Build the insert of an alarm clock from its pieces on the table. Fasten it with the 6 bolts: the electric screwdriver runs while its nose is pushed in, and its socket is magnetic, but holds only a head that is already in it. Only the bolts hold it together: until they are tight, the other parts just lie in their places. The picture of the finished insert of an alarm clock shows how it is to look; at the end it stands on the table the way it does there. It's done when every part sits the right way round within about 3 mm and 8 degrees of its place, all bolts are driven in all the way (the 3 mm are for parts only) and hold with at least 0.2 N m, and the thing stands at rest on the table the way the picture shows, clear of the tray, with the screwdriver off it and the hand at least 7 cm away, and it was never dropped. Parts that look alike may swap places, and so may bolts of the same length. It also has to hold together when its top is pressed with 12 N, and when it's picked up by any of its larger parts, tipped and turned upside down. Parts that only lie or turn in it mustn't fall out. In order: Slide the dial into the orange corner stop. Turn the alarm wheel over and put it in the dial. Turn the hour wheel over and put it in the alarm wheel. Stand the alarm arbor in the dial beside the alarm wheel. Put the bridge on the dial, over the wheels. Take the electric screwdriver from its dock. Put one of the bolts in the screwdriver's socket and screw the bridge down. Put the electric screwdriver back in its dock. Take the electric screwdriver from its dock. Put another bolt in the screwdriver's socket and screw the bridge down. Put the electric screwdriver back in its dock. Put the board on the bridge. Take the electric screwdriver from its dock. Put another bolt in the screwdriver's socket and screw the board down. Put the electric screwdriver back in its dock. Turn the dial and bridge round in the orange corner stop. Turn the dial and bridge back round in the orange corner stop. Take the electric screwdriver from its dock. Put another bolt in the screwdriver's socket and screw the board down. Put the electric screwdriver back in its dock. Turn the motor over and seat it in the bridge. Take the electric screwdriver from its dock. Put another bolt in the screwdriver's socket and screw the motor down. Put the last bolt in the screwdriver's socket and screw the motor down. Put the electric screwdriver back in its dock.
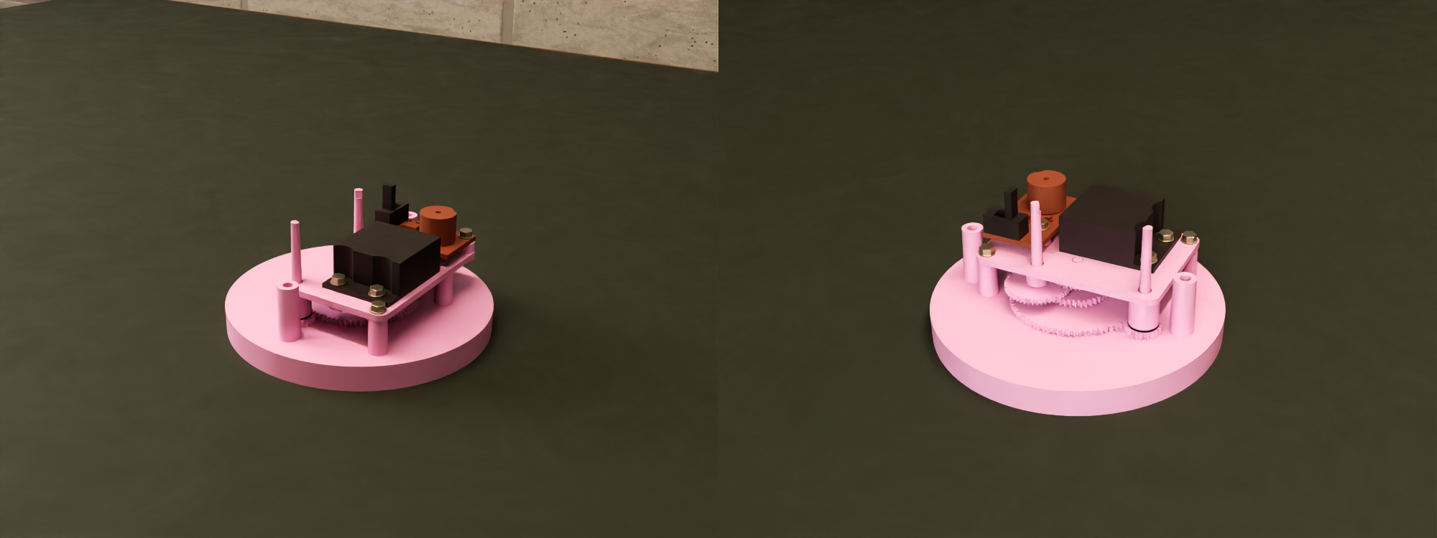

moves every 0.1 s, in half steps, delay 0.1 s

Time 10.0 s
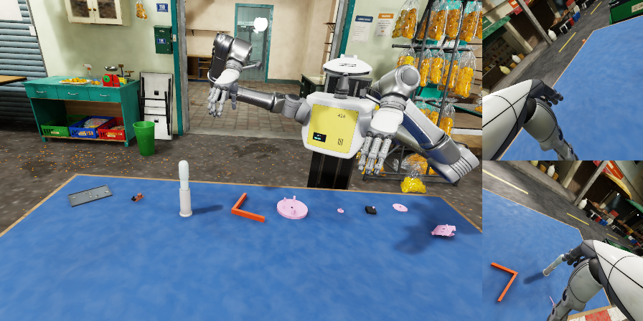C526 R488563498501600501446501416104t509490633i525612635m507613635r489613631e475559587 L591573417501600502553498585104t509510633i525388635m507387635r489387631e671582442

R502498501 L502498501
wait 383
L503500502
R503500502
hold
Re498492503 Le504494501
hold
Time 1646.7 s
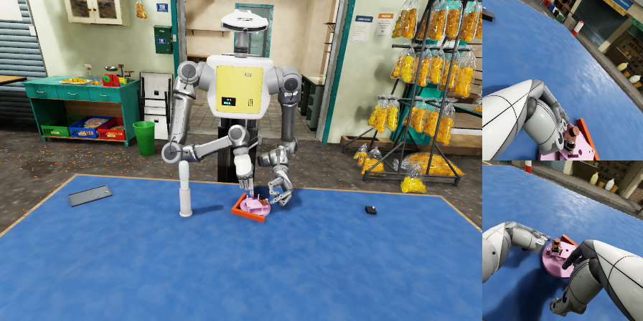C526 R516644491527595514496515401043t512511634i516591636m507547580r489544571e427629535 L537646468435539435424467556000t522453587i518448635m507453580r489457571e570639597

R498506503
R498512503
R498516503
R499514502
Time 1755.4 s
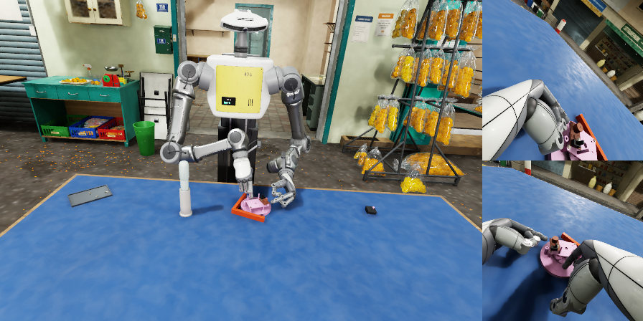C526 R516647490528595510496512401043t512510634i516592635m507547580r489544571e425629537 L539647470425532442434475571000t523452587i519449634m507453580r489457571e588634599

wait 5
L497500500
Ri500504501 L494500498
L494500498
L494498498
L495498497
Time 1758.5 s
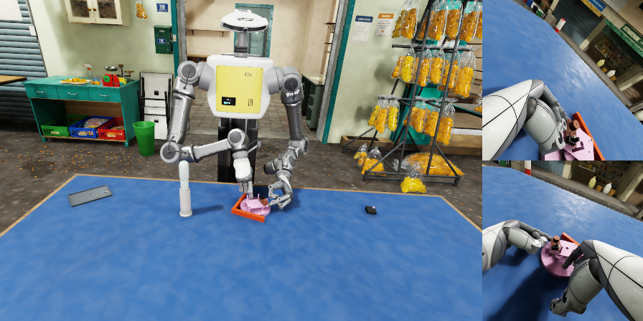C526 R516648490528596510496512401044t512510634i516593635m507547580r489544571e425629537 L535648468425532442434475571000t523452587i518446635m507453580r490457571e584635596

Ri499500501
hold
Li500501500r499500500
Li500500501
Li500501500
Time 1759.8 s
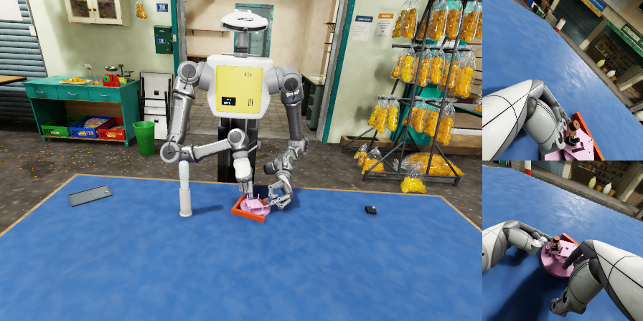C526 R516647490528596510496512401043t512510634i516592635m507547580r489544571e425629537 L535648467425532442434475571000t523452587i518447635m507453580r489457571e584636596

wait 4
Lr500500501
hold
hold
hold
Li501505498
Ri500499501
Lr499499500
Li501505498
hold
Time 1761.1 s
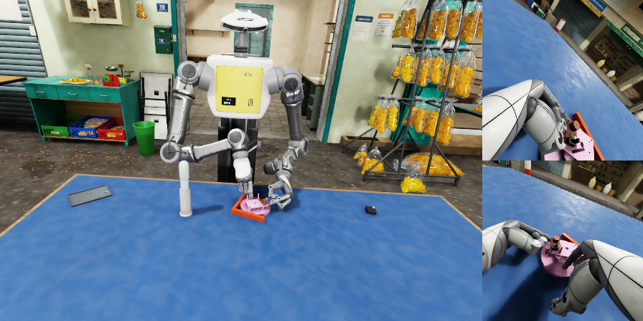C526 R516647490528596510496512401043t512510634i516591635m507547580r489544571e425629537 L535648467425532442434475571000t523452587i519449634m507453580r489456571e584636596

hold
hold
Lr501500500
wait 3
Ri500500501
Li500504498
Li500503498
hold
Li500502499
Ri500501500
Li500501499r500501500
Li500500499
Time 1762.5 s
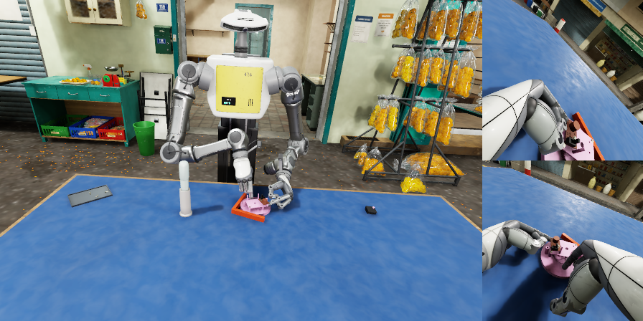C526 R516647490528596510496511401043t512510634i516591636m507547580r489544571e425629537 L535648467425532442434475571000t522452587i519449634m507453580r489456571e584636596

Ri500501500
Li500499500
Li500499500
Li499498500
Li499498500
Li499498500r500499500
Ri499500500 Li499498500
Li499497500
hold
Li499497500
Ri500499501
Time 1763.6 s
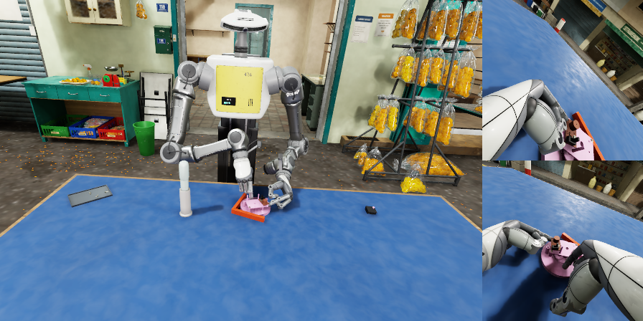C526 R516647490528596510496512401043t512510634i516592635m507547580r489544571e425629537 L535648468425532442434475571000t523452587i518446635m507453580r489456571e584636596

hold
Li499497500r500500501
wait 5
Ri499499500
Li499497500
Lr500500499
hold
hold
Ri500498501
hold
hold
hold
Lr500500501
hold
Li499497500
Li499497500
Li499497500
hold
Li499497500
hold
Li499497500
hold
Li499497500
hold
Lr500500499
hold
hold
Ri499498500
hold
L502498501r500500501
hold
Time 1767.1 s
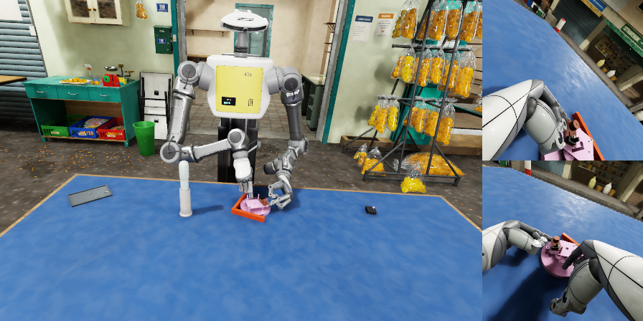C526 R516647490528596510496512401043t512510634i516592635m507547580r489544571e425629537 L535648468425532442434475571000t523452587i518446635m507453580r489457571e584636596

L503498502i499496500
L505496503
L507494505
L508496506500502500500
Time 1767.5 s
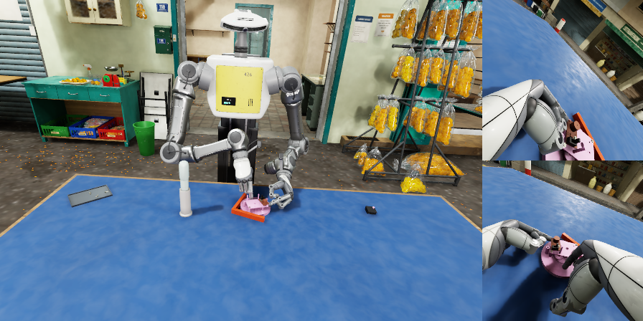C526 R516647490528595510496512401043t512510634i516592635m507547580r489544571e425629537 L536647468425532442435475571000t523452587i518446635m507453580r489457572e585635597

Ri500498501 L509496504i500499500
L511496505i500501500
L510496507
L508494506i500499500
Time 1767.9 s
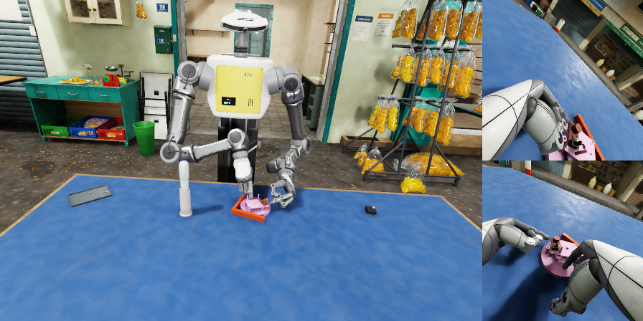C526 R516647490528595510496512401043t512510634i516592635m507547580r489544571e425629537 L538646469424532443435475572000t523452587i519448634m507453580r489457572e588634598

L507494505i500501500
L505496503
hold
hold
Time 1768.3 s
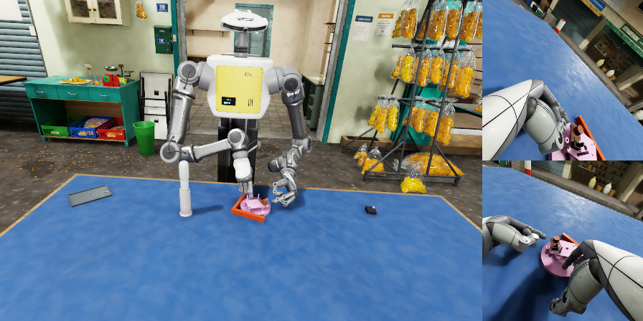C526 R516647490528596510496512401043t512510634i516592636m507547580r489544571e425629537 L540646470424532443435475572000t523452587i519448634m507453580r489457572e589633599

hold
hold
hold
hold
hold
Ri499498500
hold
hold
hold
hold
hold
hold
hold
hold
hold
hold
Ri500498501
hold
hold
hold
hold
hold
hold
hold
hold
hold
Ri499498500
hold
hold
hold
hold
Ri500498500
hold
hold
hold
hold
hold
hold
hold
Ri499498501
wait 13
Ri500497501
hold
hold
Ri500498500
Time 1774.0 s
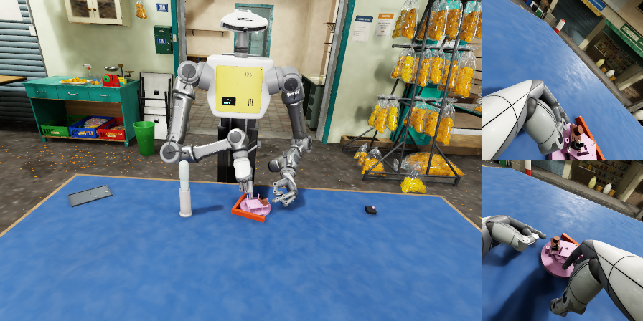C526 R516647490528596510496512401043t512510634i516591635m507547580r489544571e425629537 L540646470424532443435475572000t523452587i519449634m507453580r489457572e589633599

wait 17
Ri499498501
hold
Ri499498500
hold
hold
hold
hold
hold
hold
hold
hold
hold
hold
hold
hold
Ri500498501
hold
hold
hold
hold
hold
hold
hold
hold
hold
hold
hold
hold
hold
hold
Ri499498500
hold
hold
hold
hold
hold
hold
hold
hold
hold
hold
hold
hold
hold
Ri500498501
hold
hold
hold
hold
hold
hold
hold
hold
hold
hold
hold
hold
hold
hold
L499498502500496500500
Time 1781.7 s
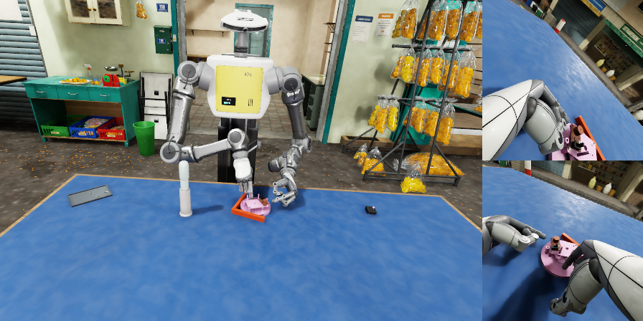C526 R516647490528596510496512401043t512510634i516591636m507547580r489544571e425629537 L540646470424532443435475572000t523452587i519449634m507453580r489457572e589633599

Ri499499500 L497498505500490497500
L494496505501486496500
L489496505501486496500e450512509
L489496502502488497500
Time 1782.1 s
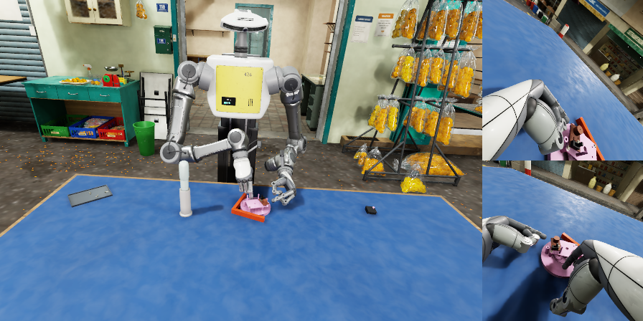C526 R516647490528596510496512401043t512510634i516592635m507547580r489544571e425629537 L539645471430533437429476567000t523452587i519449634m507453580r489457572e583635601

Ri499498500 L490498500501492498500
L492498497
L492500497
L494500498
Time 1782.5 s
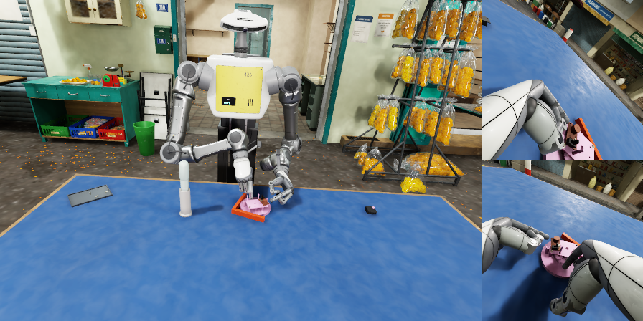C526 R516648490528595510496512401043t512510634i516592635m507547580r489544571e425629537 L537645470433535434426477563000t523452587i519449634m507453580r489457572e576637601

L496502499
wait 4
Ri500498501
hold
hold
hold
